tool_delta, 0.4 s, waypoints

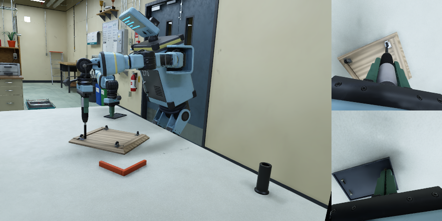R -354 398 1645, 2 100 -2, -50 0 -87, 2. L -371 254 1129, 1 100 1, -55 0 84, 31. Base. Camera 419, 1 20 98, 100 -6 0

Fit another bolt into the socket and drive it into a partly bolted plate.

R528541477498543508499 L486517455500499500469 B500500500
